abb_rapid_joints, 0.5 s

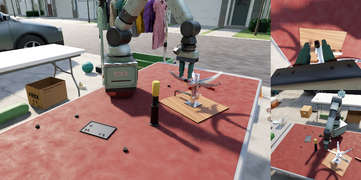R joints 44 30 -6 110 4 39 -92, 292 -378 233, 0 -3 -100, -64 77 -2, 34. Camera -134 -1239 548, 18 90 -40, 98 -19 1
MoveAbsJ [44.5,29.7,-6.4,110.4,3.6,39.2,-92.2], vmax, fine, tool0;
g_MoveTo 33.9;

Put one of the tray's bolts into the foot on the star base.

MoveAbsJ [53.4,26.5,-9.3,110.7,-0.3,38.1,-101.7], vmax, fine, tool0;
